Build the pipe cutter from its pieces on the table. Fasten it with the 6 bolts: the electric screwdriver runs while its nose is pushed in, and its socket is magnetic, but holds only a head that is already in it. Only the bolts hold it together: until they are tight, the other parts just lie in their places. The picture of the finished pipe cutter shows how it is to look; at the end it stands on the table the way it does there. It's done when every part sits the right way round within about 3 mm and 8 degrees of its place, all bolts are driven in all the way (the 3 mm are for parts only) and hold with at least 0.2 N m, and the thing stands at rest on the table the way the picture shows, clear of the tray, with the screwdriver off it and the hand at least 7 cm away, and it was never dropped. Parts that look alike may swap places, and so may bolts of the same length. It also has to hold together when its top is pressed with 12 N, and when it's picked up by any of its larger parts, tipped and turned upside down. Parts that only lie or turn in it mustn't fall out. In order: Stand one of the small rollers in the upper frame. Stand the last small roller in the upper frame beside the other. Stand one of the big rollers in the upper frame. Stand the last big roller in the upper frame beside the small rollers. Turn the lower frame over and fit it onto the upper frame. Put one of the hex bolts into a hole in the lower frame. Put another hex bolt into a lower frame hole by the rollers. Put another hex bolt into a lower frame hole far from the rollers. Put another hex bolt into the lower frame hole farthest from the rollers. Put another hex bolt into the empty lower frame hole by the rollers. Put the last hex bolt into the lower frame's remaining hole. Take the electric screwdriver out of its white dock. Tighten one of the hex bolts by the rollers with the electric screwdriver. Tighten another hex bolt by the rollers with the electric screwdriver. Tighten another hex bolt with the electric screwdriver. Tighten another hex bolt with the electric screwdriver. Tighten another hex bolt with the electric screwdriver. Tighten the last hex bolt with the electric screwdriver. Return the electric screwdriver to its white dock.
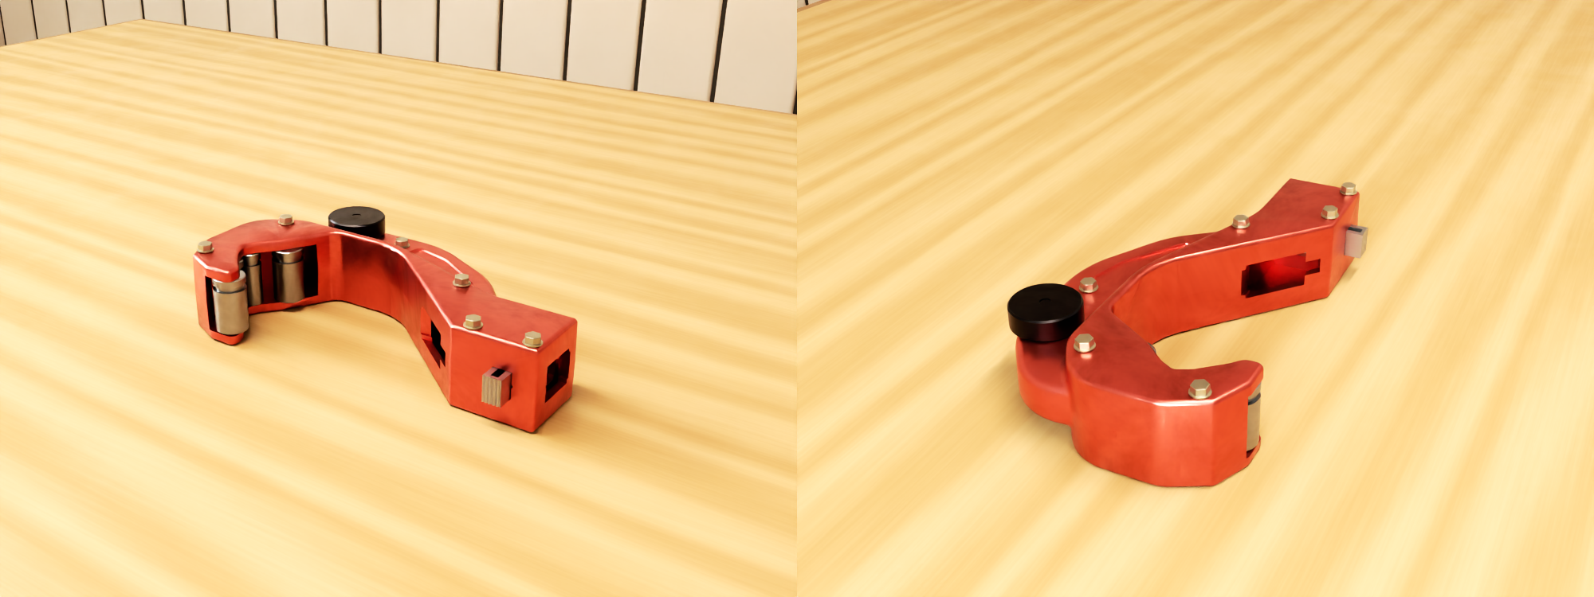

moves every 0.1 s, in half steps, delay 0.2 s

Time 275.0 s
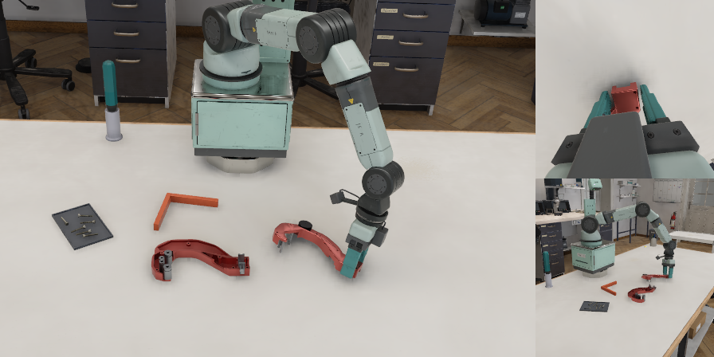C534 R564771564481597488456481412055e541652612

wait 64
R500496500
R500486500
R501476502
R499464503
R495456508500500500504
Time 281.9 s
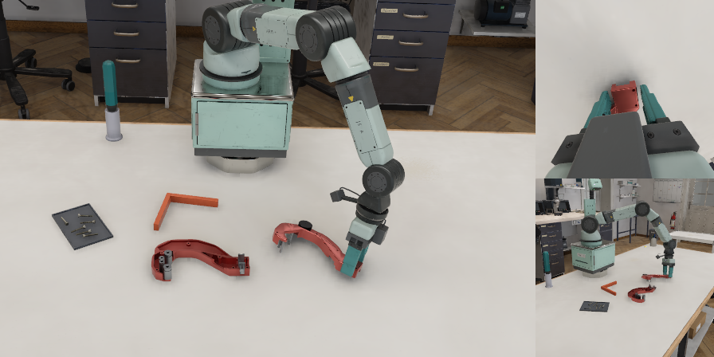C534 R564769564481597488456481412055e541651612

R484450521
R470452536
R457458552
R451470564500500500503
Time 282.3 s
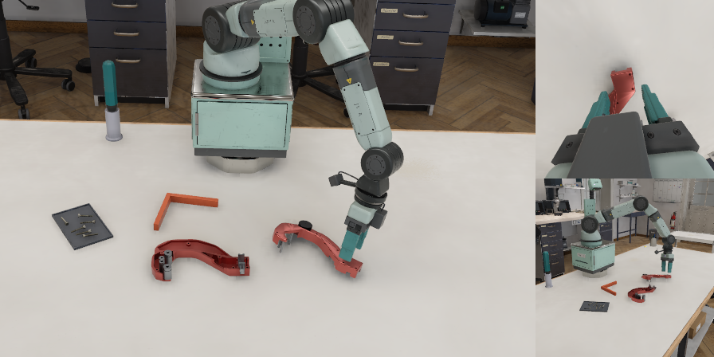C534 R561759568481597488456481412059e539642615

R451478571
R454486572
R456498567
R461512557502500499503
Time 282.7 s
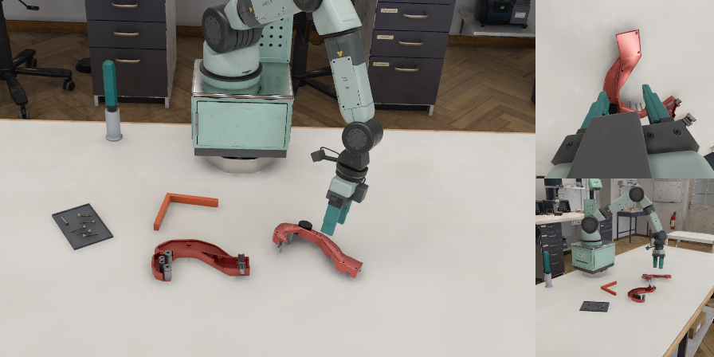C534 R551753582481597487456480412062e536628622

R472524540
R482532526501500502500
R490530512
R495522504
